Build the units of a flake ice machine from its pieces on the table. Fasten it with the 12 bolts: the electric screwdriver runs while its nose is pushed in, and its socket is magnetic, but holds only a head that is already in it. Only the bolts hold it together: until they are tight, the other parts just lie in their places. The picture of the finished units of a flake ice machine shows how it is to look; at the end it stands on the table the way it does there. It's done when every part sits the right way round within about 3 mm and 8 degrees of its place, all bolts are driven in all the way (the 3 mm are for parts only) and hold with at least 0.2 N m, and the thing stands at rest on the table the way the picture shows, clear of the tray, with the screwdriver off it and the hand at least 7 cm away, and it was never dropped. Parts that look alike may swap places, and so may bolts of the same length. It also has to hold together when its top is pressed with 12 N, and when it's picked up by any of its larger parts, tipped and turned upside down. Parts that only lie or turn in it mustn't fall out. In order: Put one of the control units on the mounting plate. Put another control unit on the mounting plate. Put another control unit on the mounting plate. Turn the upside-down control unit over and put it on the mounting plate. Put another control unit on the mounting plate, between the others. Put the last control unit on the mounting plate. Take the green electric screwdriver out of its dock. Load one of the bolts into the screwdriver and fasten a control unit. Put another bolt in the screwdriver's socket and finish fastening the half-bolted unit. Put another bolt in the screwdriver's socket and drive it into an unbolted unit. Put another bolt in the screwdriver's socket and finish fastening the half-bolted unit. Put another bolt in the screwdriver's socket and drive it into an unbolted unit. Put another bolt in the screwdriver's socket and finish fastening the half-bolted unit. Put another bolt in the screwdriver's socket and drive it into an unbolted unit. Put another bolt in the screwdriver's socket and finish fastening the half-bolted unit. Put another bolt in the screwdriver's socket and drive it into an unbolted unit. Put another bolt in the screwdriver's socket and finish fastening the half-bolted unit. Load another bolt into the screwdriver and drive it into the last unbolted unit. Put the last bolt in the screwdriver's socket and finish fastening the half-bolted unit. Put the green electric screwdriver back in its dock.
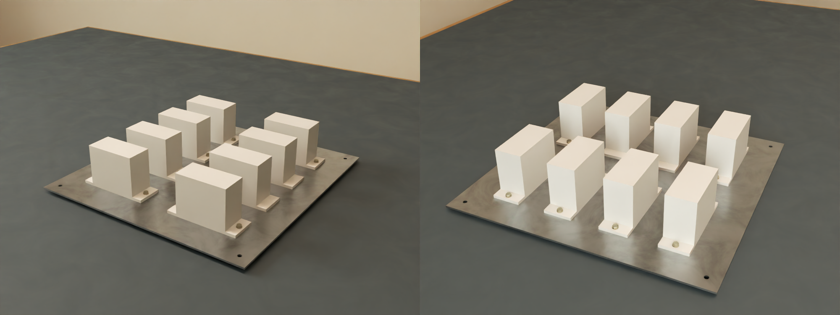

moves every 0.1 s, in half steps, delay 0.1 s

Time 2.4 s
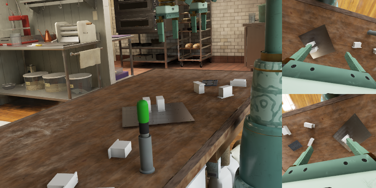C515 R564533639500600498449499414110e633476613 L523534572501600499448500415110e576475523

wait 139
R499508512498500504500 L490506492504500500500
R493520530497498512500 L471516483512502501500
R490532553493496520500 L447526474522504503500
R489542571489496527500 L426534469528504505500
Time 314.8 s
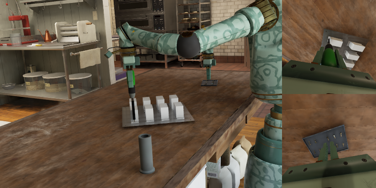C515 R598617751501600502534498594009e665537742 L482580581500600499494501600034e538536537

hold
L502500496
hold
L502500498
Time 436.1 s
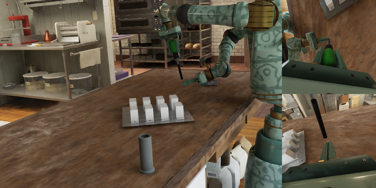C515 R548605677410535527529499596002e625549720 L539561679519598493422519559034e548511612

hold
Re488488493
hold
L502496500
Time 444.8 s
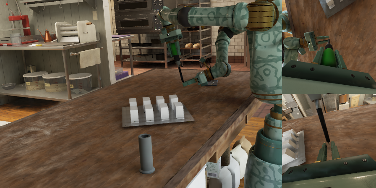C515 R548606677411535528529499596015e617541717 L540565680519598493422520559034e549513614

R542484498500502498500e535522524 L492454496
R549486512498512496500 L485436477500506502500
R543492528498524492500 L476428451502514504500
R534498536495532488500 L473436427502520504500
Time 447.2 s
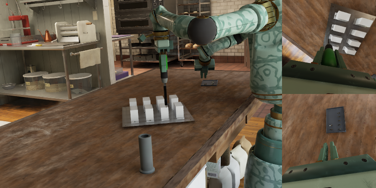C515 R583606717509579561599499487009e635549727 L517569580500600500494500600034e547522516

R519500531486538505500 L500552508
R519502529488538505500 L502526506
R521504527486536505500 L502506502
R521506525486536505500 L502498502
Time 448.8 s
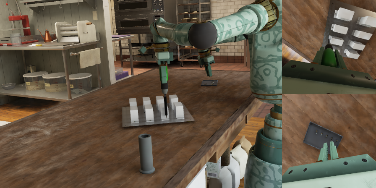C515 R596610742523597507535499406009e657545738 L517578582500600500494500600034e547526516

R510506532497536514500
R512506533497536514500
R510506532499536514500
R511508529501536514500
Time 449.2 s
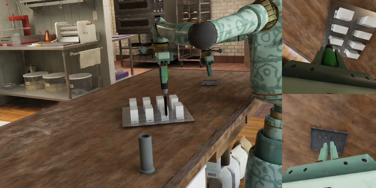C515 R598611749513599500508498400009e663545739 L517578582500600500494500600034e547526516

R511510527501536514500
R511510527501532514500
R509512524503528512500
R507516520502520508500
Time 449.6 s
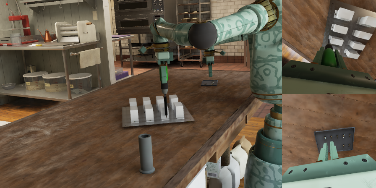C515 R600613755503600498483498401009e669544739 L517578582500600500494500600034e547526516

R507520518500510506500
R505512512500504502500
hold
hold
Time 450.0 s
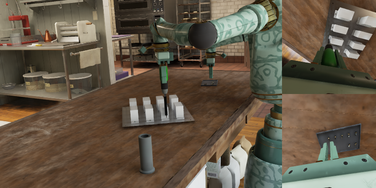C515 R601616758500600498476498403009e671545739 L517578582500600500494500600034e547526516

hold
hold
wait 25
L500498502500500502500
L498500506
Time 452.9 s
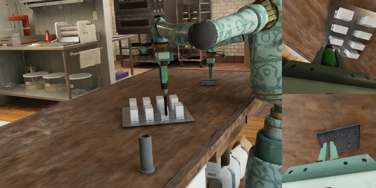C515 R601616758500600498476499403009e671545739 L517578582499600500494500600034e547526516

L498502508
L498502506
L498502504
hold
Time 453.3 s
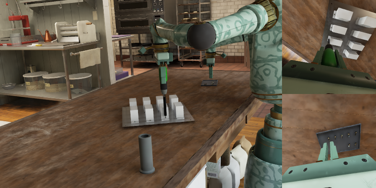C515 R601616758500600498476499403009e671545739 L516579583499600500494500600034e546527518

L500500500
L500500498
hold
L502500498
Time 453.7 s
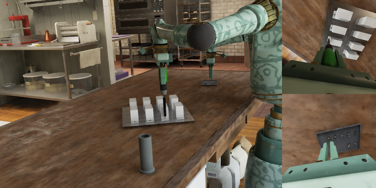C515 R601616758500600498476499403009e671545739 L516580583499600500494500600034e546527518

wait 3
L500496500
L500498500
L500500500
L502502500
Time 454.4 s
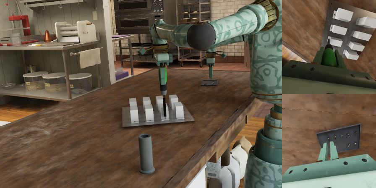C515 R601616758500600498476499403009e671545739 L516580583499600500494500600034e546527517

L502502500
L500498500
hold
hold
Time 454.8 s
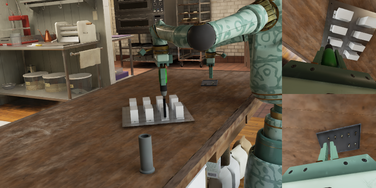C515 R601616758500600498476499403009e671545739 L516581583499600500494500600034e546528518

L502496500
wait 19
L502500498
hold
L502500498
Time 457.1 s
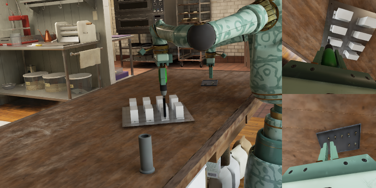C515 R601616758500600498476499403009e671545739 L516580583499600500494500600034e546528517

L502500498
L502502498
hold
L500500498
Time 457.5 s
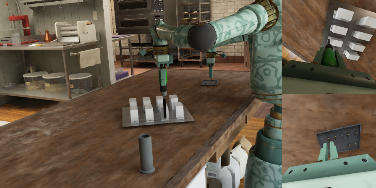C515 R601616758500600498476499403009e671545739 L516581583499600500494499600034e547528517

L500500500498500500500
hold
L500500502
L500502500
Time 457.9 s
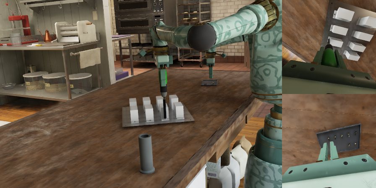C515 R601616758500600498476499403009e671545739 L516582583499600500494500600034e546528517

L502502500
hold
hold
L500502500
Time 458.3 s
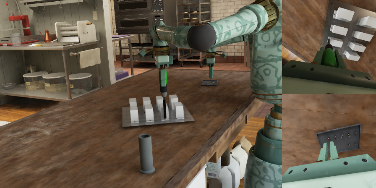C515 R601616758500600498476499403009e671545739 L516582583498600500494500600034e546528518

hold
hold
hold
Le502512500
hold
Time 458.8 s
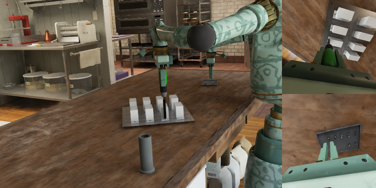C515 R601616758500600498476498403009e671545739 L516582583499600500494500600034e546528518

hold
hold
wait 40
L500506500
hold
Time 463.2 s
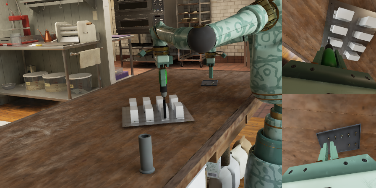C515 R601616758500600498476499403009e671545739 L516582583499600500494500600034e546530518

L500506500
hold
L502506500
hold
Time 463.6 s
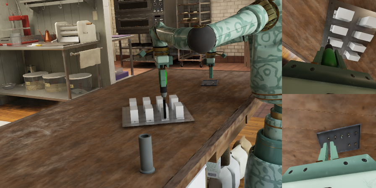C515 R601616758500600498476499403009e671545739 L516582583499600499494501600034e546530518

L500506498
hold
hold
hold
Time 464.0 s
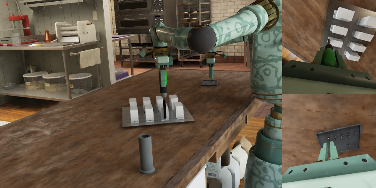C515 R601616758500600498476498403009e671545739 L516582583499600500494500600034e546530518

L502506500
hold
L500508500
hold
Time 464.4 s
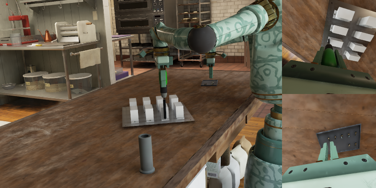C515 R601616758500600498476498403009e671545739 L516583583499600500494500600034e546530518

hold
hold
hold
R500502498 L500508500
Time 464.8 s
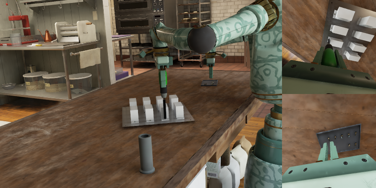C515 R601616758500600498476498403009e671545739 L516583583499600500494500600034e546530518

R500506498500496500500
R500510496500494500500
R500510498500494500500
R500510498500494500500
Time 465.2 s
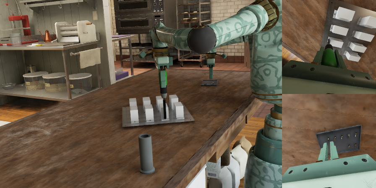C515 R601618758500600498478498402009e671546739 L516583583499600499494501600034e546530518

R500510498500494500500
R502510498500494500500 L500508498
R502510498
R500508500
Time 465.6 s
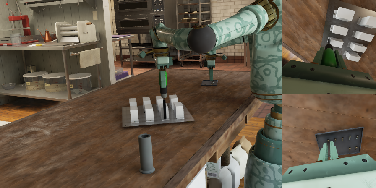C515 R602620757500600498483498402009e670547739 L516583583499600500494500600034e546530518

R500508500
R500506498
R500504498 L502508500
R500504500
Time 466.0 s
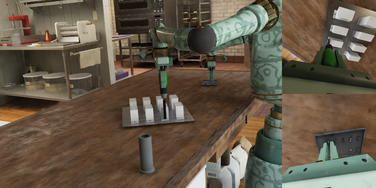C515 R602622757501600498483498401009e670548738 L516583583499600500494500600034e546530518

R500504500
R498504500
R498504500
R500500500
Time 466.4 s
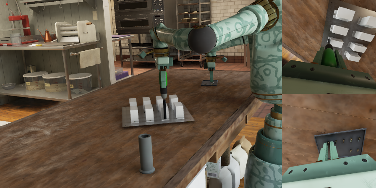C515 R602622757500600498483498401009e670548738 L516583583498600500494500600034e547530518

hold
hold
hold
hold
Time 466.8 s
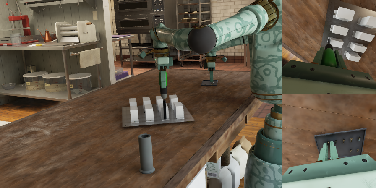C515 R602622757500600498483498401009e670548738 L516584583499600500494500600034e547530518

hold
R498500500500500500503 L500508500
R498500500500500500503
R498500500500500500496
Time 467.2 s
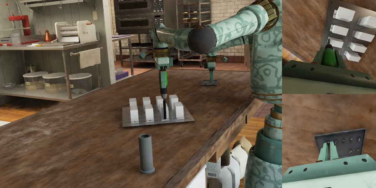C515 R602622757500600498483498401011e670548738 L516584583499600500494500600034e547530518

hold
hold
R500500498
R502500498 L500508500
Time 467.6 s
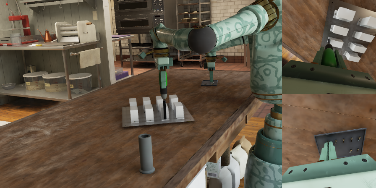C515 R602622757501600498483498401003e670548738 L516584583499600500493500600034e546530518

R506500498
R506500500
R504500500
R502500500500500500495
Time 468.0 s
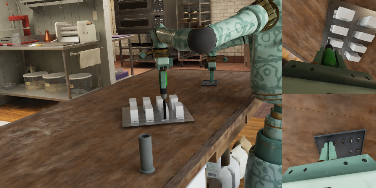C515 R602622757500600498483498401003e671548738 L516584583499600500494500600034e546530518

hold
hold
hold
hold
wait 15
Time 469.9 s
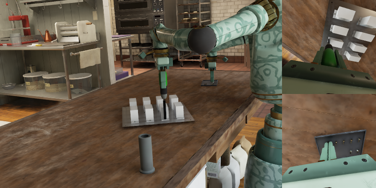C515 R603622757500600498483498401002e671548738 L516584583499600499494500600034e546530518

hold
hold
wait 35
R496496496500502500500 L500502498
R492484490500506498500 L500484496
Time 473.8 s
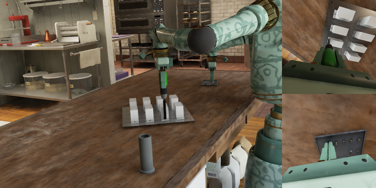C515 R603622757500600498482498402002e671548738 L516584583499600500494500600034e546530518

R485472483500512494500 L502458492
R477466475497520488500 L505426488
R472470465495528484500 L511404487502502502500
R468476457493532482500 L516396493506504502500
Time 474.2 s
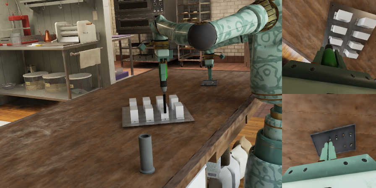C515 R599617753506600497471498404002e667547739 L516573581498600500494500600034e547527517

R466480452493534482500 L522396503512508503500
R466482452491534482500 L531398517514510505500
R466482450489534482500 L537406530514510505500
R464482450489534482500 L544414550514510503500
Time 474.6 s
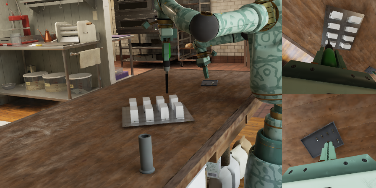C515 R591612742518597486446498416002e652546736 L523549584494599510501490600034e548518514

R464484450489534484500 L549426566516510503500
R463484448487534487500 L552440578516510503500
R461484448485534489500 L554456586516510503500
R461488448485534489500 L552472594516510503500
